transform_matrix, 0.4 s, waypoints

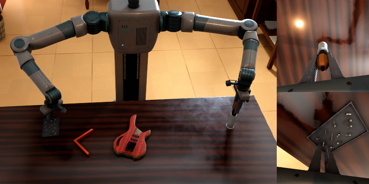R 411 -520 29, -25 -24 -94, 70 -72 0, 10. L 519 563 153, 0 0 -100, -100 0 0, 28. Base. Camera 1805 -134 1547, -72 7 -69, 8 100 3
right matrix: 0.672 0.698 -0.249 0.411 0.654 -0.716 -0.243 -0.520 -0.348 0.000 -0.937 0.029; gripper: 0.010
left matrix: 0.000 -1.000 -0.001 0.519 -1.000 0.000 0.001 0.563 -0.001 0.001 -1.000 0.153; gripper: 0.028
base: 0.000 0.000 0.000

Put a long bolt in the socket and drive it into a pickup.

right matrix: 0.671 0.699 -0.249 0.411 0.656 -0.715 -0.242 -0.521 -0.347 0.000 -0.938 0.024
left matrix: -0.016 -1.000 0.001 0.519 -1.000 0.016 -0.004 0.564 0.004 -0.001 -1.000 0.153; gripper: 0.000
